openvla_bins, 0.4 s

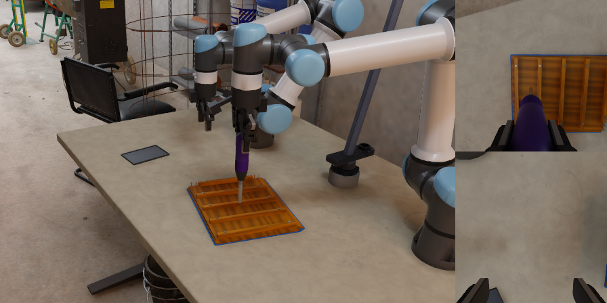R -79 -99 1699, -4 91 42, 31 41 -86, 84. L 40 -27 1276, -4 90 43, -32 -42 85, 36. Camera 1547, 4 -90 -43

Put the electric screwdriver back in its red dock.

128 128 128 128 128 128 250 157 151 68 128 128 128 78
